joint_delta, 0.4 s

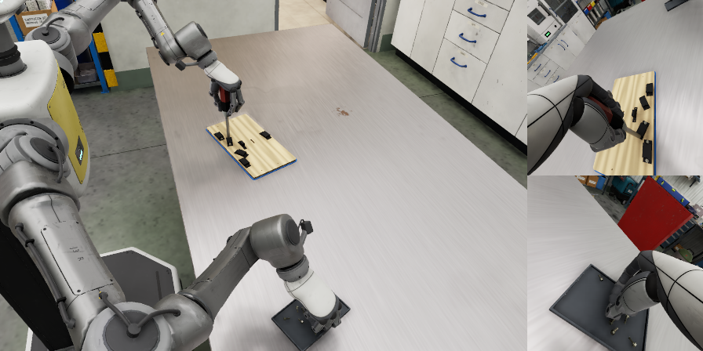R joints 38 80 -62 119 38 -85 121, 562 -493 5, 3 2 -100, 45 -89 0, 0, tips 19 45 122, 20 57 122, 7 48 70, -11 45 62. L joints 85 79 -97 138 54 -42 54, 531 183 126, -2 2 -100, -77 64 3, 19, tips 15 -30 133, 26 -64 135, 7 -66 134, -11 -46 60. Torso joints 607. Base. Camera 327 -848 794, 22 70 -67, 95 -30 0

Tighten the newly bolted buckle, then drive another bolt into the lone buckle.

R500499499499500500500501t498504499i500497499m500500500r500499501 L493497499498492502503485t494472490i497513495m500511495r500501501
